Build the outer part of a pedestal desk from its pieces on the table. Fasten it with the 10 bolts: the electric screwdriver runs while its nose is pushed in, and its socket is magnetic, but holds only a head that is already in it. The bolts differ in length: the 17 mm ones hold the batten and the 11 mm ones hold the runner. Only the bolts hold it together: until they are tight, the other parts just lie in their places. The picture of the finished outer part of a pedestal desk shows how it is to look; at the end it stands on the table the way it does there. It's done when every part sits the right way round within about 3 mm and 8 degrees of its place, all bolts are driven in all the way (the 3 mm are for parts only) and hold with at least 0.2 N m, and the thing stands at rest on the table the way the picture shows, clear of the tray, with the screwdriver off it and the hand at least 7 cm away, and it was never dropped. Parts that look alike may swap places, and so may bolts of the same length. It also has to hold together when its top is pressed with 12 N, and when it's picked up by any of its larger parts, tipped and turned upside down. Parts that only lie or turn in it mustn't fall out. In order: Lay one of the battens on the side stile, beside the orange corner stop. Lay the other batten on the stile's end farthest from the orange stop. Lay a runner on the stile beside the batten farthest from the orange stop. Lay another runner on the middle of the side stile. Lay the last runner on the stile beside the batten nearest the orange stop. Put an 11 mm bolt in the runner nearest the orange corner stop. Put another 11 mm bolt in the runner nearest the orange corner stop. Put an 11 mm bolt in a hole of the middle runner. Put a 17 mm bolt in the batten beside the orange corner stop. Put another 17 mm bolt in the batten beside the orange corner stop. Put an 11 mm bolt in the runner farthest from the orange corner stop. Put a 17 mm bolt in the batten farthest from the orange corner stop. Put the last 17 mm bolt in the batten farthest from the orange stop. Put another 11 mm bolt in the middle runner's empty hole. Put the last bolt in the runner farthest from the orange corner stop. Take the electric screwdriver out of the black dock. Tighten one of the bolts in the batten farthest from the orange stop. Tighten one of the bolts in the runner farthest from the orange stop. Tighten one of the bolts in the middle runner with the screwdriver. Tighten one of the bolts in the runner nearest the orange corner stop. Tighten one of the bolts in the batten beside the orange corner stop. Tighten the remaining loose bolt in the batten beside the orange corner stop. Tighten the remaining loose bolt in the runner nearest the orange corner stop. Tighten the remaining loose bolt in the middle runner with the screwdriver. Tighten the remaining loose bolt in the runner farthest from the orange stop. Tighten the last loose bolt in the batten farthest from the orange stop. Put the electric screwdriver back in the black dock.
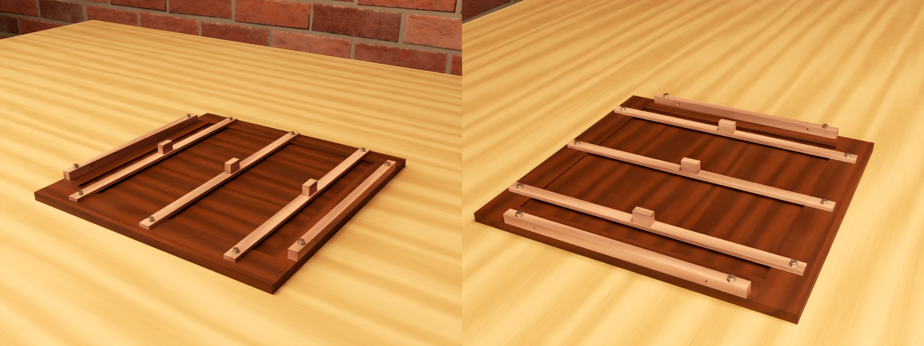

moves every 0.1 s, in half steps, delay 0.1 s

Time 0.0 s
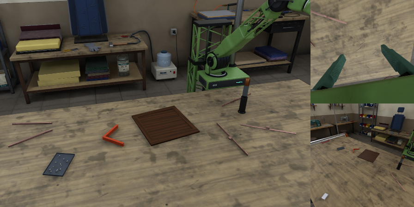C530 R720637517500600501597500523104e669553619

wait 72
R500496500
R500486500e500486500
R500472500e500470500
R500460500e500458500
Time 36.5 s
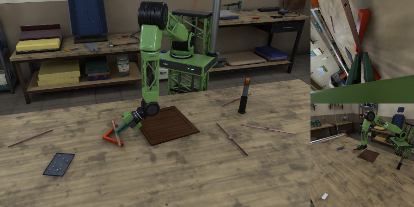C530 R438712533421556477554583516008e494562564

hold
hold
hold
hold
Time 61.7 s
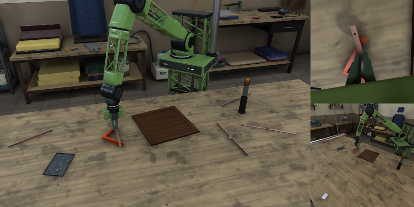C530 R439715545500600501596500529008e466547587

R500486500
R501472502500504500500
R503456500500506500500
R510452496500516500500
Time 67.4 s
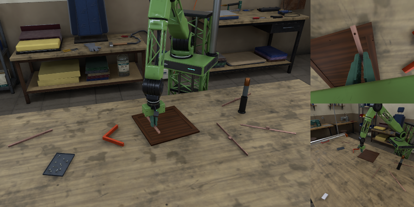C530 R493703535500600500408500460008e506533579

R481532530
R481530530
R483526526498502501500
R488520516
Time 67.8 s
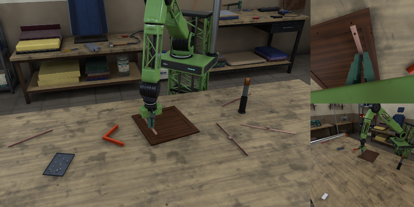C530 R489710541500600500408500460008e501537577

R494512511
R497506505
hold
hold
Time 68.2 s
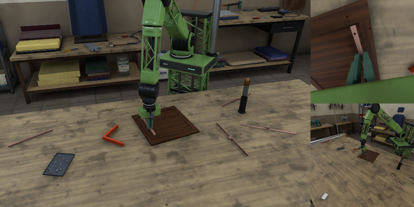C530 R488712543500600499408500461008e499539577

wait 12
R496502498
R490504498
R482510495
R475514490
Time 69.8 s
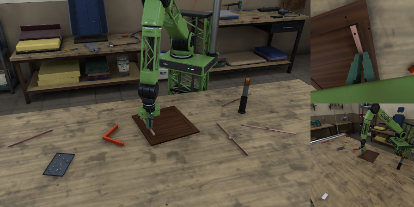C530 R487713543500600499408500461008e498539577

R473518487
R474516488
R481514490
R488512495
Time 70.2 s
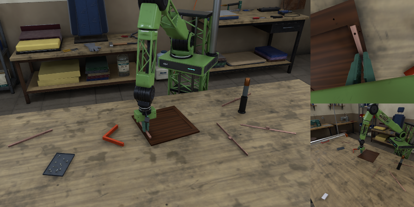C530 R482716541500600500408500461008e494543575

hold
R499502498
hold
R500502500
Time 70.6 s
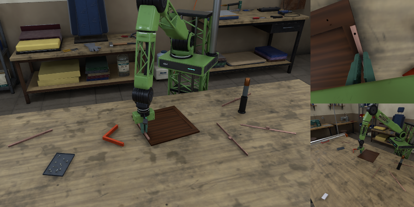C530 R480718540500600499408500461008e493545575

hold
hold
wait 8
R500500500499500498514
R500500500499500498509
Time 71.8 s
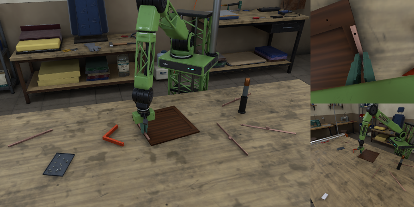C530 R480718540500600499408500461009e493545575

R500500500500500500500
hold
R502498499
R500494497
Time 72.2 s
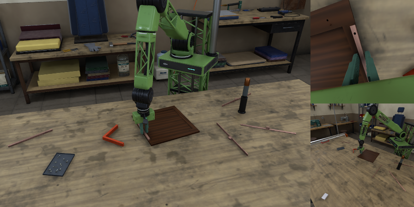C530 R480718540500600499408500461018e493545575

R502484493500500500507
R505474488
R510468481500500500514
R513466478
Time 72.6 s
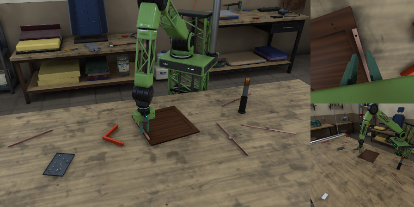C530 R481714538500600499408500461030e494542576

R511470477
R508478482500500500503
R504488489
hold
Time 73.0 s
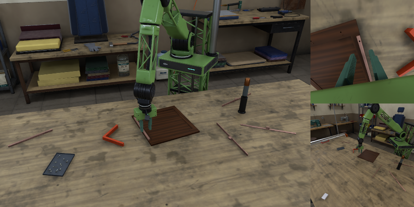C530 R483708534500600499408500461036e498539577

hold
hold
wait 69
R500496500
R500484500
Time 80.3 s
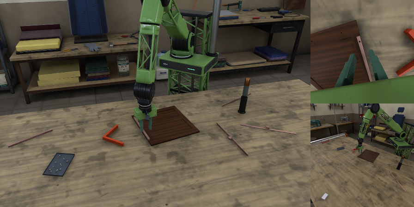C530 R483708534500600499408500461036e498538577

R500470500
R500464500
R500468500
R500480500
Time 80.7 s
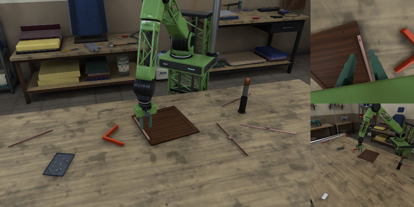C530 R483703534500600499408500461036e499534580

hold
hold
hold
hold
B504495492
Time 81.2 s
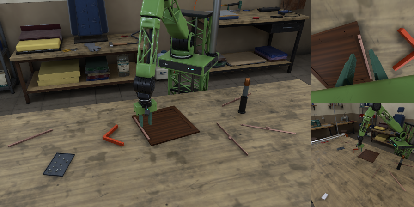C530 R483700534500600499408500461036e499533581

B514485476
B526474457
B535466444
B539464440
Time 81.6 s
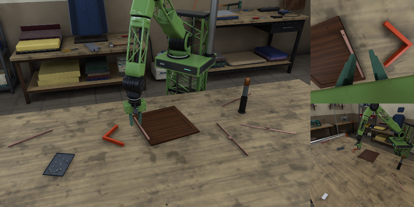C530 R463700537500600499406500467036e483533583

B538469444
B531477454
B519486471
hold
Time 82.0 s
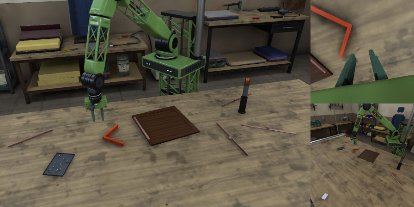C530 R413700547500600499402500482036e440533590

hold
hold
hold
hold
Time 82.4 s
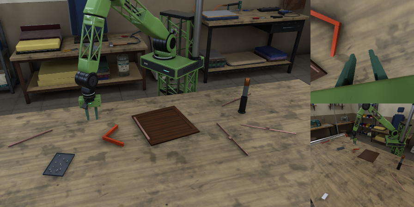C530 R409700549500600499401500484036e436533591

hold
hold
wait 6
R494500500500498500500
R484502500503494503500
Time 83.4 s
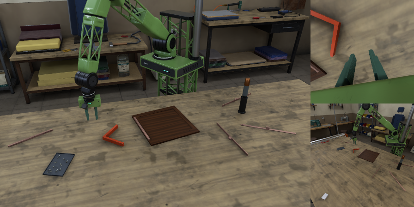C530 R409700549500600499401500484036e436533592

R465506499505486506503
R442512498508474509503
R419514496511466509495
R405516495513460512500
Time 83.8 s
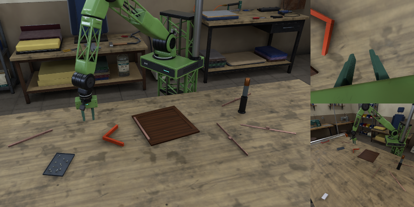C530 R401701549496600502404497474039e433535591

R397516495515456517500
R393518496515454517500
R391516494515454517500
R390516493515456517500
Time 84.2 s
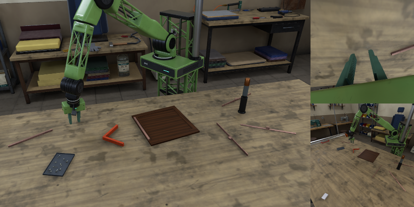C530 R380705548485598509417493444035e425544590

R390514490515456517497
R391514492516454518500
R391514492516454518500
R393516490515454517500
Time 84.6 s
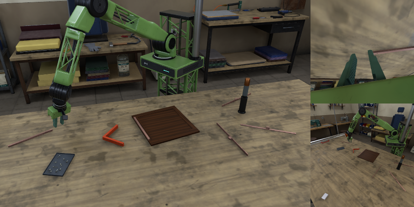C530 R356708547471595513441493420032e417553589

R396516488513456515500
R404514488513460515500
R420510491510466515503
R444508494506476510500
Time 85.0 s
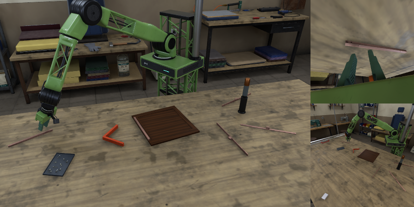C530 R334711545457590511470498405032e408563590

R468504496504486507497
hold
R496500498500498500500
hold
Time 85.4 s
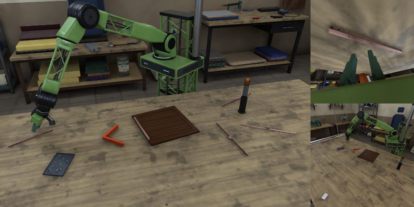C530 R326713544451587509481500402030e405566590

R500500500
hold
hold
hold
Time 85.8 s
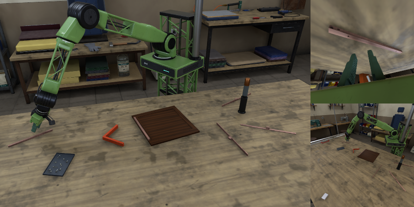C530 R326713544452587509482500402030e405566591

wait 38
R500500500500498500500
R500502497502494499500
R499502493502490493503
R498502489504482489503
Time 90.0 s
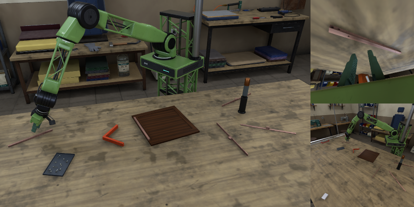C530 R326713544452588508485501401030e405566591

R497502487504476483495
R500506484504472480500
R498506483504470480500
R498504483505470482500
